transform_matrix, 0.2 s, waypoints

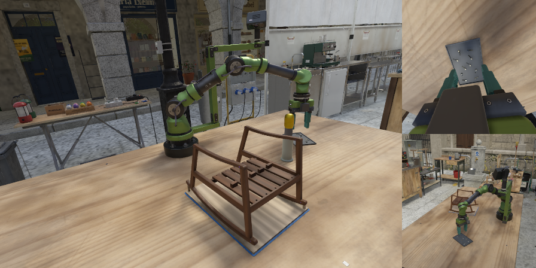R 266 499 76, 1 -1 -100, -46 -89 0, 57. Camera 871 -317 416, -84 41 -35, 47 88 -9
matrix: 0.886 -0.463 0.010 0.266 -0.463 -0.886 -0.008 0.499 0.012 0.003 -1.000 0.076; gripper: 0.057

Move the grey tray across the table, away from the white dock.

matrix: 0.887 -0.461 0.009 0.261 -0.461 -0.887 -0.001 0.508 0.008 -0.003 -1.000 0.049
